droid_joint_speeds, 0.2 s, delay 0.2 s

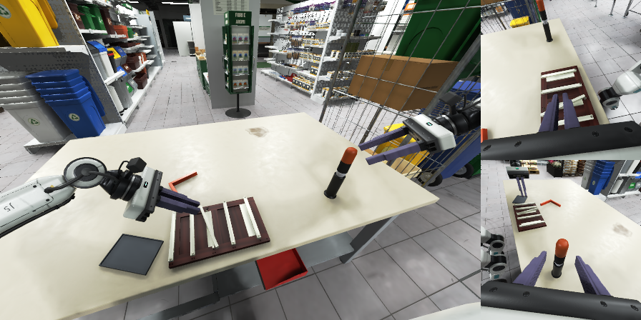R joints 66 83 -57 54 -48 92 -85, 456 -548 224, 40 64 -65, 85 -53 0, 70. L joints 73 43 -79 97 -69 57 -52, 469 27 129, -3 -72 -69, -100 7 -3, 11. Torso joints 313. Base. Head -16 38. Camera 153 -24 535, 76 -22 -61, -28 -96 0

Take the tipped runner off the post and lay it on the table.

[0.00, 0.01, 0.00, 0.02, 0.00, -0.01, 0.01, 0.45, 0.15, -0.16, -0.13, 0.07, -0.33, 0.16, -0.17, 0.76, 0.000, 0.000, 0.000, 0.00, 0.00, 0.00]
